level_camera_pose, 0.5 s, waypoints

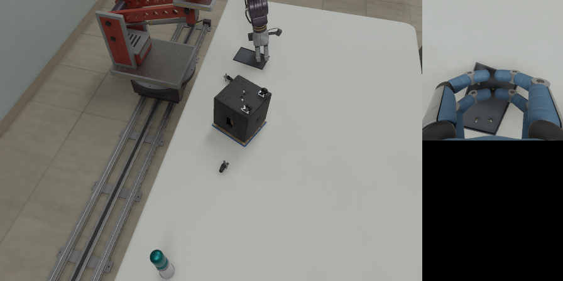R 239 980 1089, 21 97 -9, -7 -7 -99, 7, tips 18 -12 131, 18 11 130, -18 11 130, -18 -11 130. Base. Camera 1001, 0 84 54, 100 0 0
R560745522521597491493493401007t500500500i500500500m500500500r500500500 B500500500

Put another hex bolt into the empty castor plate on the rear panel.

R560748522521597492493493400007m500501501r500500501
